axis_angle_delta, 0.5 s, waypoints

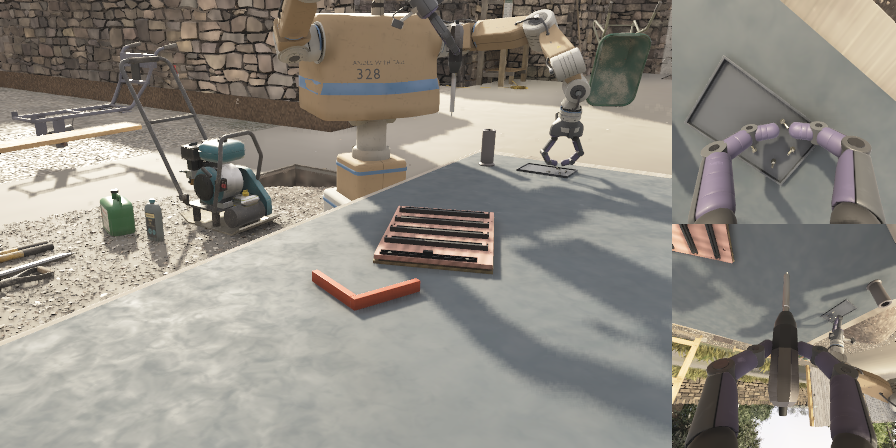R 530 -47 1120, 27 53 -80, -89 46 0, 22, tips 0 -19 146, 0 20 145. L 432 402 775, -20 7 -98, 35 94 -1, 9, tips 0 13 130, 0 -13 131. Base. Camera 1783 -871 1196, -87 37 -33, 39 92 0

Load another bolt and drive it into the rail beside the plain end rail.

right position: 0.0 -0.1 0.1; rotation: 0.32 0.47 -0.82 0.6; gripper: 0.7; thumb: 0.0 3.1 -1.6; index: 0.0 -4.5 -3.0
left position: 0.1 0.1 -1.2; rotation: 0.00 -0.94 0.33 0.2; gripper: 0.9; thumb: 0.0 0.1 0.0; index: 0.0 0.0 0.0
base: 0.0 0.1 0.0
